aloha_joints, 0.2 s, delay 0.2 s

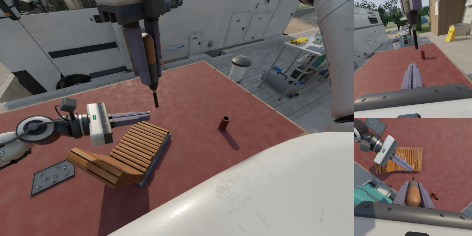R joints 124 25 -92 89 -59 102 33, 422 -92 383, 0 0 -100, 56 -83 0, 34. L joints 75 46 -89 109 -49 25 -61, 442 -50 223, 8 -94 -34, -100 -7 -3, 2. Torso joints 343. Base. Head -25 50. Camera 140 -33 547, 58 -27 -77, -42 -91 0
[1.302, 0.805, -1.550, 1.905, -0.853, 0.438, -1.073, 0.01, 2.156, 0.431, -1.603, 1.547, -1.034, 1.786, 0.575, 0.26, 0.343, 0.000, 0.000, 0.000, -0.438, 0.872]

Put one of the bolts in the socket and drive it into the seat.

[1.090, 0.774, -1.411, 1.970, -0.775, 0.331, -1.212, 0.00, 2.158, 0.431, -1.602, 1.546, -1.033, 1.788, 0.575, 0.00, 0.343, 0.000, 0.000, 0.000, -0.437, 0.872]
